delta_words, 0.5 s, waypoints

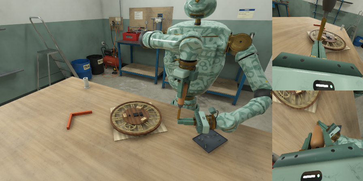R 201 318 542, 0 100 0, 76 0 65, 35. L 211 477 541, -98 10 17, 17 1 99, 2. Base. Camera 578, -1 49 87, 100 1 0

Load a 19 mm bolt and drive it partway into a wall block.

R right 1 ccw 43 close 10 L right 0 tipaway 0 close 2 B500500500
